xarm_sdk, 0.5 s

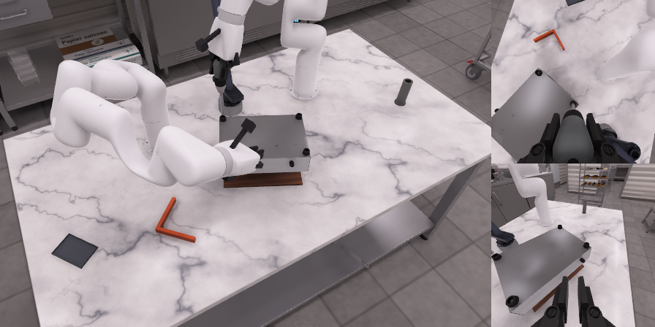R 500 -182 284, -30 81 -51, 94 34 0, 13. L 210 -137 367, 9 -33 -94, -97 -26 0, 36. Camera 1110 -552 1049, -58 33 -75, 49 87 0
right.set_servo_cartesian([500.1, -182.0, 283.9, 179.5, -59.6, 110.6])
right.set_gripper_position(124)
left.set_servo_cartesian([210.1, -137.3, 366.6, 179.8, -20.1, -74.9])
left.set_gripper_position(344)

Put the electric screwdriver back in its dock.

right.set_servo_cartesian([488.9, -243.5, 294.3, 179.8, -53.5, 108.2])
right.set_gripper_position(506)
left.set_servo_cartesian([217.3, -103.5, 379.6, 179.6, -19.8, -66.8])
left.set_gripper_position(0)
